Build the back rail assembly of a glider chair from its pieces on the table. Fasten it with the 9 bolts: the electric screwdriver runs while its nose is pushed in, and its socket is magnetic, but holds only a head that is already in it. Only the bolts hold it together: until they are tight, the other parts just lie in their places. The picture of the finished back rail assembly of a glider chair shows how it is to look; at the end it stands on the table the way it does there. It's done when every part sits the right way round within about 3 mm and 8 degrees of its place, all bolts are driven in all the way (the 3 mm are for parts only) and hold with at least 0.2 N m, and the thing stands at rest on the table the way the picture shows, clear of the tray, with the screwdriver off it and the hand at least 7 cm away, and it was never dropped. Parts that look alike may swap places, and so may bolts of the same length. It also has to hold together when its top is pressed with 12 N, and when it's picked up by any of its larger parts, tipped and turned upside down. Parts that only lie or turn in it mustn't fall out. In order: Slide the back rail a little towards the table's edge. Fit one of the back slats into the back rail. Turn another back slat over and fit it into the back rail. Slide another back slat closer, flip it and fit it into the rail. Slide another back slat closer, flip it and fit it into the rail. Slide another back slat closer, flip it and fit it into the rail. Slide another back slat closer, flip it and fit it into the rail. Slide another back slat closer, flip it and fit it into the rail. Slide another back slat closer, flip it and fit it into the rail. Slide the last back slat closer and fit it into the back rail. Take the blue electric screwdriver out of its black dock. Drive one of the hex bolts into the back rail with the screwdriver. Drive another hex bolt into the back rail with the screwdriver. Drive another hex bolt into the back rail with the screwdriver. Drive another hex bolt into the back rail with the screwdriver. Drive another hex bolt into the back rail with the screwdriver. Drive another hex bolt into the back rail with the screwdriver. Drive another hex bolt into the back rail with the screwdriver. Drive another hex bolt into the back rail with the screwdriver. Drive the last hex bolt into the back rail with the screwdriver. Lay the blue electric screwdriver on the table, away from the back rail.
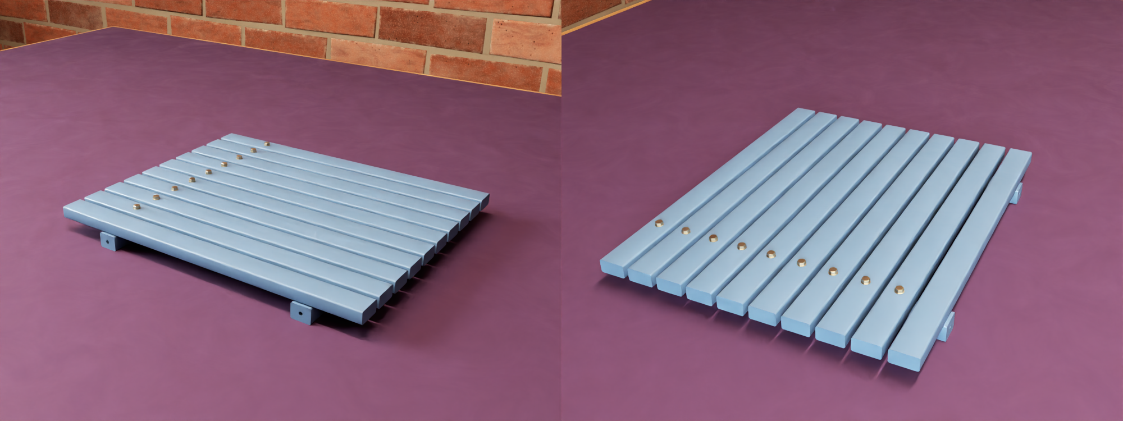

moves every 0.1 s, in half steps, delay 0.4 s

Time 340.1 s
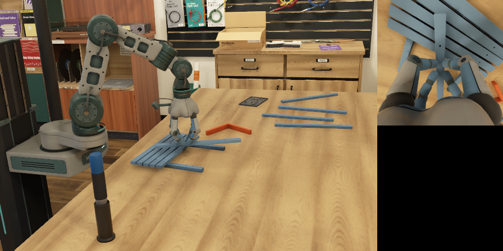C519 R488638634500600499567500574022t500480656i520500656m500521656r480500656e427536619

R491500603500512500500
R490500601502512499500
R490500601502510499500
R492500602502510499500
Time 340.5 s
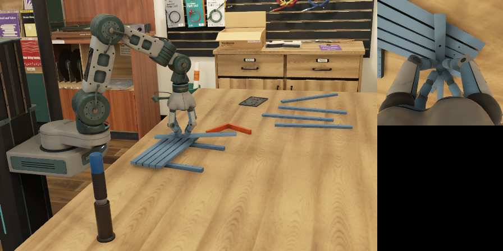C519 R486638656500600500573500568022t500480656i520500656m500521656r480500656e429536628

R491500603500512500500
R490498601500512500500
R490498601502512499500
R492500602502512499500
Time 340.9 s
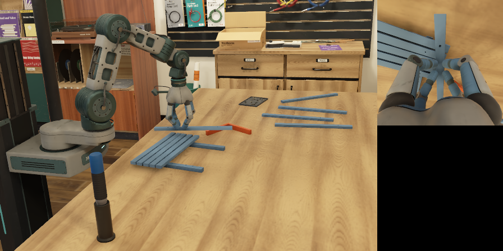C519 R484638678500600500579500562022t500480656i520500656m500521656r480500656e432537640

R490500601502510499500
R490500601500510500500
R488500602500512500500
R489500604502512499500
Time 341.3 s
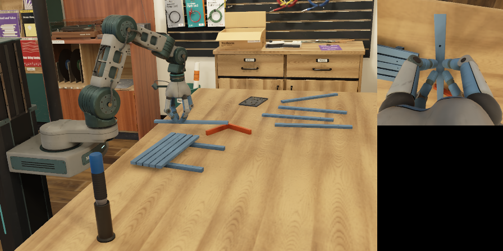C519 R482638699500600500584500554022t500480656i520500656m500521656r480500656e436540653

R489500604502512499500
R491500603502512499500
R491500603502510499500
R491500603502510499500
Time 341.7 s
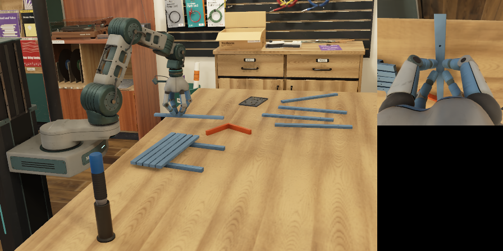C519 R479638721500600499588501547022t500480656i520500656m500520656r480500656e438543668

R490500601501512497500
R490500601501512497500
R490500598502512499500
R492500593500510500500
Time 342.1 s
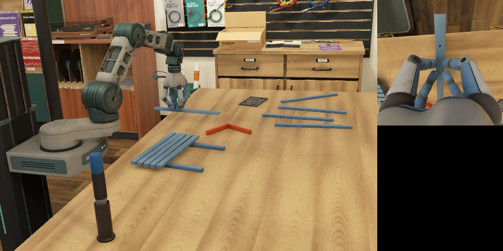C519 R477638743500600500592501539022t500480656i520500656m500520656r480500656e439549684

R494504580500508500500
R492506570502508499500
R495514551
R497522534501504497500
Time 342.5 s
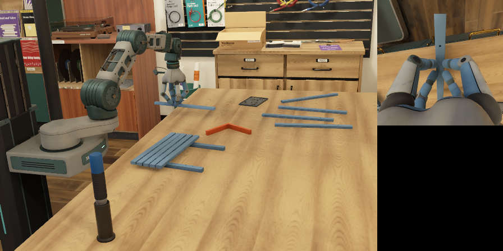C519 R475638764500600500595501531021t500480656i520500656m500520656r480500656e439559701

R499526519
R499524510
R500520504
R499516503
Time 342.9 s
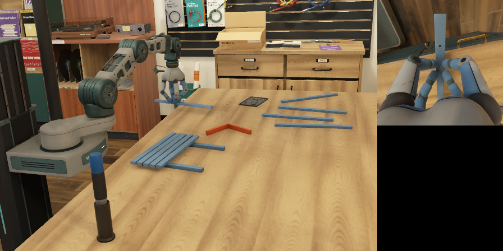C519 R474641777499600500597501526021t500480656i520500656m500520656r480500656e438569715

R498510501
R499506498
hold
hold
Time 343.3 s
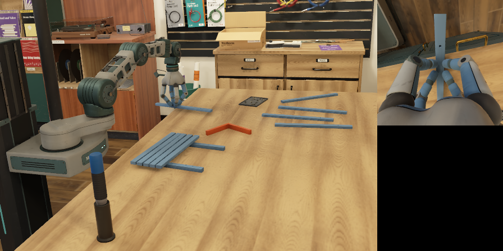C519 R474646779500600500597500525021t500480656i520500656m500520656r480500656e438573718

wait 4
Rt500511495i482500491m500483492r516500492
R500502500t500518490i471500483m500473484r527500484
R500508500t500522487i466500477m500467478r532500479
R500510500r532500478
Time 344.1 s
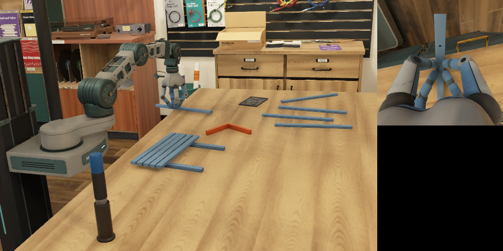C519 R474647779500600500597500525021t500480656i520500656m500520656r480500656e438573718

R500510500
hold
R500504500
Rt500517490i472500482m500473483r526500483
Rt500505496i488500493m500489494r511500494
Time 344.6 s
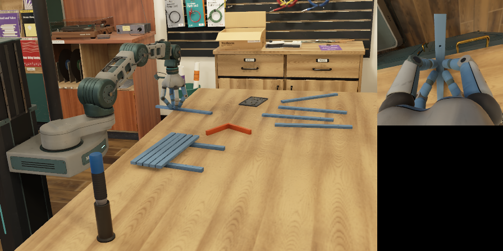C519 R474649779500600500597500525021t500480656i520500657m500520656r480500656e438574718

Rt500495501i504500500m500504500r496500501
Rt500492502i507500501m500507502r492500502
Rt500491502i509500501m500509502r491500502
Rt500493502i509500502m500509502r491500502
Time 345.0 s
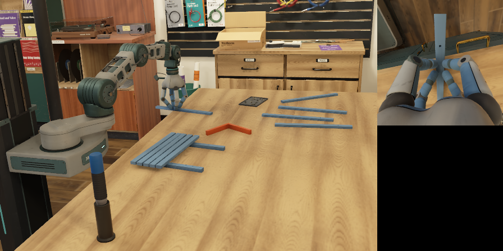C519 R474649779501600500597499525021t500480656i520500657m500520656r480500656e438574718

Rt500498501i503500501m500504501r497500501
Rt500497500i504500500m500504500r496500500
Rt500497500i503500500m500503500r496500500
Rr497500500
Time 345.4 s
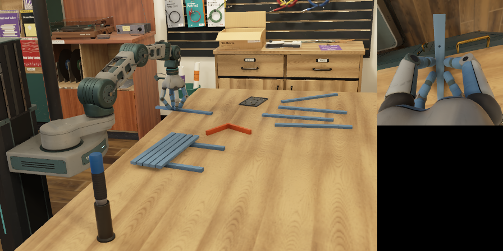C519 R474650779500600500597500525035t500472657i527500657m500527657r473500657e438574718

R501498497t500498500i502500500
Rt500497500i503500500m500503500r497500500
R500498500t500494500i507500500m500506500r494500500
R498496501i506500500
R491496505
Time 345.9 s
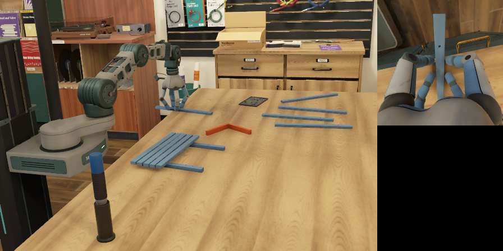C519 R474650779500600500597500525045t500468658i531500657m500532658r468500658e438574718

R480496509
R468498516
R462498522
R459498524
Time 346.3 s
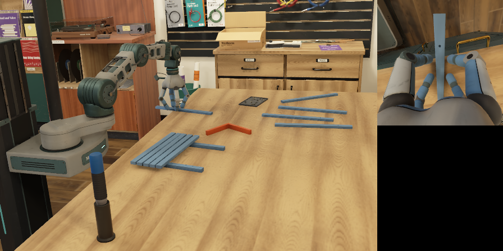C519 R474649779500600500597500525054t500463658i537500658m500536658r464500658e438574718

R457498525
R464500521
R469504518
R476508514
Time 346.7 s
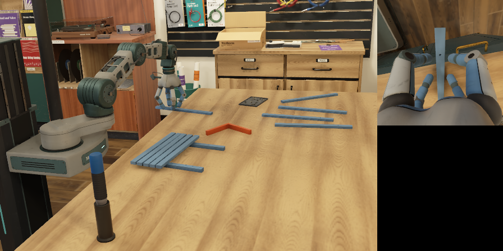C519 R468649782500600500597500525057t500462658i538500658m500538658r462500658e435573720

R479510512
R486510508
R490508506
R493506504
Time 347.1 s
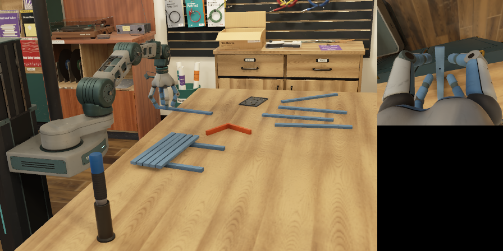C519 R460649787500600500597500525057t500462658i538500658m500538658r462500658e430573722

R495504503
hold
R499500498
hold
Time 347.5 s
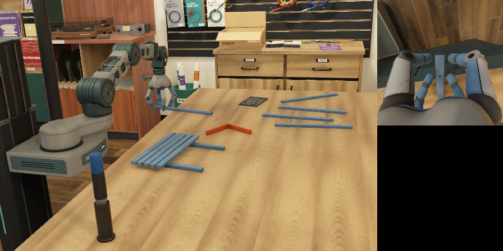C519 R457651789500600500597500525057t500462658i538500658m500538658r462500658e429574724

hold
R500500500
hold
hold
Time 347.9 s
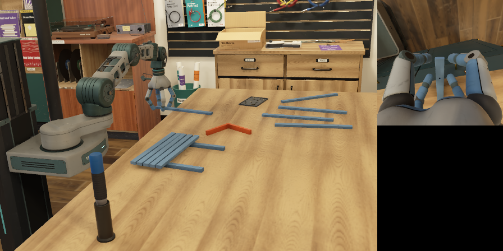C519 R457652789500600500597500525057t500462658i538500658m500538658r462500658e429574724

hold
Rt500506500i495500500m500494500r506500500
hold
Rt500506500i495500500m500494500r506500500
Rt500506500i495500500m500494500r506500500
Rt500506500i495500500m500494500r506500500
Rt500506500i495500500m500494500r506500500
Rt500506500i495500500m500494500r506500500
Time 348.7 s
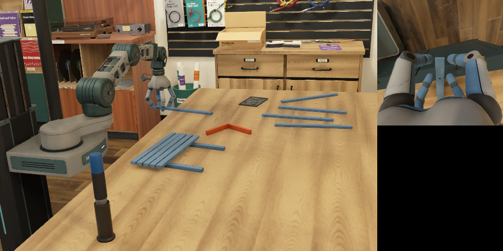C519 R456652789500600500597500525050t500466658i535500658m500534658r466500658e429574724

Rt500502500i495500500m500497500r506500500
Rt500500499i495500500m500499499r503500500
Rt500505498i495500498m500493497r505500498
Rt500510496i490500495m500486494r512500494
